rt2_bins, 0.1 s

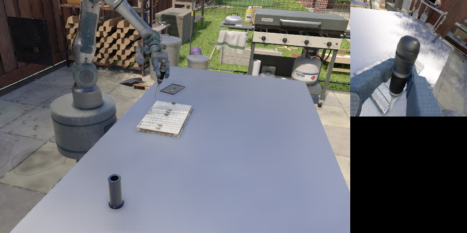R 423 39 194, 40 -74 -54, -84 -54 11, 26. Base. Camera 831 -1269 668, -21 87 -45, 97 26 4

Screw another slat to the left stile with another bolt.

0 124 121 129 123 122 116 255 128 128 128
